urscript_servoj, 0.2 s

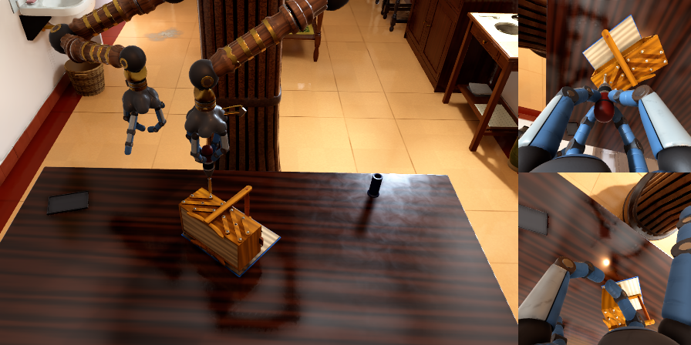R joints 83 68 -99 139 69 -100 -21, 438 -332 1048, 0 0 -100, 23 97 0, 9, tips 0 -14 163, 146 0 157, 0 14 163, -146 0 158. L joints 8 110 -120 92 -66 61 133, 650 -91 1115, -3 -3 -100, 49 87 -4, 28, tips 0 23 178, 22 0 177, 0 -24 178, -24 0 178. Torso joints 468. Base. Camera 1720 48 1982, -75 2 -66, 1 100 2
servoj([1.4520, 1.1935, -1.7351, 2.4251, 1.1982, -1.7462, -0.3662]) # right
rq_move(243) # right
set_thumb([0.000, -0.014, 0.163]) # right
set_index([0.146, 0.000, 0.157]) # right
set_middle([0.000, 0.014, 0.163]) # right
set_ring([-0.146, 0.000, 0.158]) # right
servoj([0.1355, 1.9271, -2.0858, 1.6051, -1.1500, 1.0569, 2.3193]) # left
rq_move(219) # left
set_thumb([0.000, 0.023, 0.178]) # left
set_index([0.022, 0.000, 0.177]) # left
set_middle([0.000, -0.024, 0.178]) # left
set_ring([-0.024, 0.000, 0.178]) # left
set_torso([0.468])
set_base([0.000, 0.000, 0.0000])

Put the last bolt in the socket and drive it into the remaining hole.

set_index([0.146, 0.000, 0.158]) # right
set_middle([0.000, 0.015, 0.163]) # right
servoj([0.1352, 1.9263, -2.0869, 1.6063, -1.1515, 1.0551, 2.3210]) # left
rq_move(239) # left
set_thumb([0.003, -0.004, 0.160]) # left
set_index([-0.016, -0.002, 0.150]) # left
set_middle([0.000, 0.018, 0.148]) # left
set_ring([0.014, -0.001, 0.151]) # left
set_base([0.000, 0.000, 0.0004])
